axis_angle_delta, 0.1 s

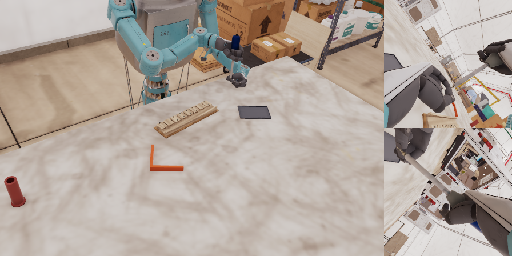R 536 99 290, 97 -23 -2, 23 97 3, 0, tips 36 63 103, 20 36 70, 5 35 69. L 477 111 134, 1 -97 24, -100 -1 -2, 0, tips 18 -41 106, 19 -53 108, 6 -44 69. Base. Camera 1548 -922 1060, -61 47 -64, 57 82 6

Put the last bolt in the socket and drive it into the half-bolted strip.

right position: 0.0 0.0 0.1; rotation: 0.32 0.95 -0.02 0.4; thumb: -0.1 0.2 -0.1; index: 0.2 1.0 -1.4; middle: -0.1 0.9 -1.1
left position: 0.0 0.1 0.2; rotation: -0.03 0.05 -1.00 0.5; gripper: 0.0; thumb: 0.0 -0.1 -0.1; index: 0.0 0.1 -0.1; middle: 0.0 0.0 0.0
